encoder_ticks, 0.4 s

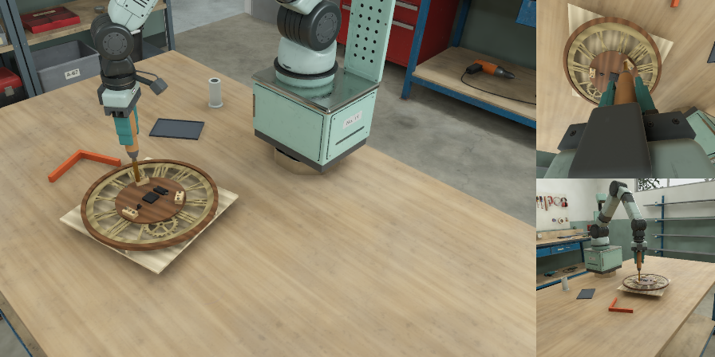R joints 4 35 -13 107 10 39 27, 456 -143 208, 0 -2 -100, -76 -65 1, 34. Camera 889 698 791, -57 -54 -62, -70 71 2
2089,2446,1901,3265,2162,2493,2356,34

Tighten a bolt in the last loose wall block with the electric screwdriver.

2095,2443,1905,3264,2166,2497,2350,0
